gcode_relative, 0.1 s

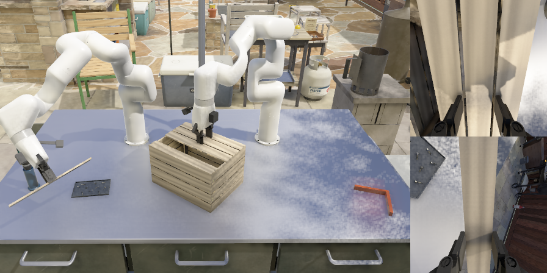R 580 -544 181, 42 54 -73, 59 45 67, 41. L 360 11 212, -1 1 -100, -79 61 1, 52. Camera 1581 5 976, -85 1 -53, 1 100 0

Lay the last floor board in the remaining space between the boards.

T1 G91 G1 X-5.5 Y15.2 Z16.5 A2.8 B-6.0 C1.9 S32.6
T2 G91 G1 X0.0 Y0.1 Z0.0
